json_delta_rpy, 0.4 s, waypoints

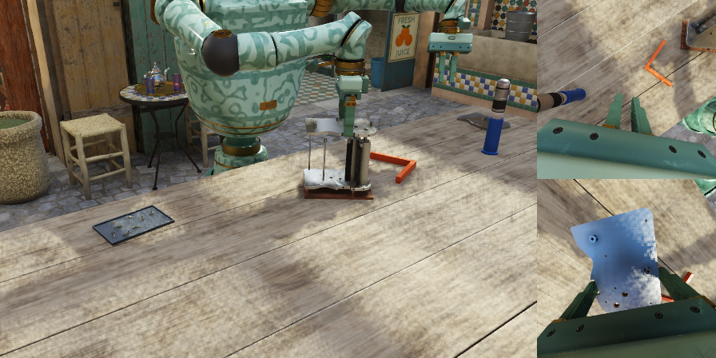R 472 1 172, 0 0 -100, -80 59 0, 104. L 454 393 223, 24 -25 -94, -72 -70 0, 16. Base. Camera 1299 -809 553, -74 52 -42, 58 82 0

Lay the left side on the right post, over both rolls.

{"right": {"position": {"x": -0.2, "y": 0.9, "z": -1.5}, "rotation": {"roll": 0.0, "pitch": 0.0, "yaw": 0.5}, "grip": 0.86}, "left": {"position": {"x": -0.2, "y": 0.0, "z": 0.1}}}
